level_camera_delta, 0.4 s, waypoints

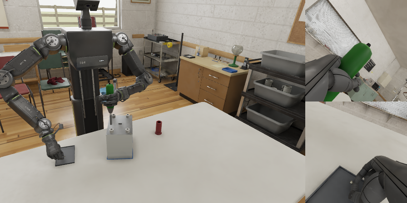R -442 771 830, 33 93 14, 40 0 -92, 0, tips 15 34 90, 16 45 91, 6 37 53, -9 36 47, -18 35 43. L -223 413 859, -77 -10 -63, -63 24 74, 0, tips 13 -46 102, 18 -64 105, 4 -37 104, -10 -50 102, -23 -50 91. Base. Camera 791, 2 44 90, 100 -5 0

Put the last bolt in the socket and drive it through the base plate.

R562402521522482472500t501504498i501496497m500500500r500500500l500500500 L495496508497499501500t500475486i500506500m501510495r500500500l500500499 B500500500
